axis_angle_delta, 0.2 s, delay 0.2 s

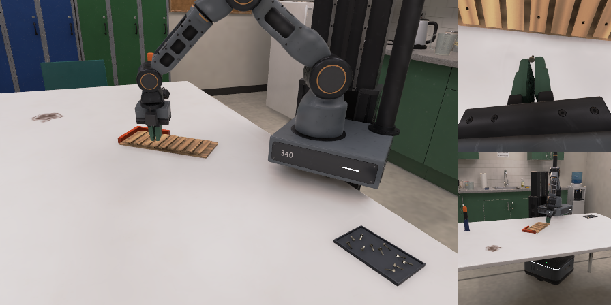R 255 -450 73, -14 -7 -99, -47 88 1, 6. Base. Camera 1028 218 469, -81 -43 -41, -48 88 3

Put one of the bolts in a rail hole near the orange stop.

position: -1.3 -8.2 -0.2; rotation: -0.23 0.49 -0.84 15.4; gripper: 0.0
base: 0.0 0.0 0.0
